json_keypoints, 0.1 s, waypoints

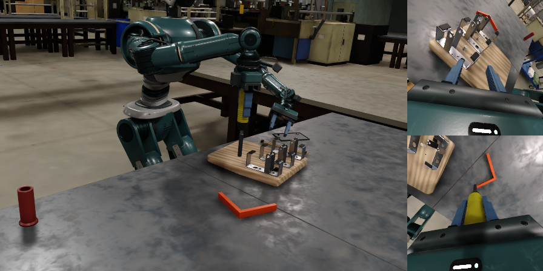R 541 -343 1051, 1 -1 -100, 71 -70 1, 33. L 499 103 868, 17 -86 -49, -87 -36 33, 53. Base. Camera 1007 -1362 1353, -48 81 -33, 85 52 5
{"right": {"points": [540.1, -341.7, 1171.0, 522.1, -324.1, 1050.7, 559.7, -361.3, 1051.2]}, "left": {"points": [479.3, 205.9, 926.4, 467.6, 90.0, 880.1, 530.9, 116.1, 855.8]}, "base": [0.0, 0.0, 0.000]}

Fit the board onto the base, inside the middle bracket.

{"right": {"points": [538.9, -342.8, 1172.6, 533.3, -334.8, 1052.6, 547.6, -349.0, 1052.7]}, "left": {"points": [475.4, 210.8, 944.3, 467.7, 116.1, 862.6, 512.1, 165.6, 833.3]}, "base": [-0.1, -0.3, 0.000]}
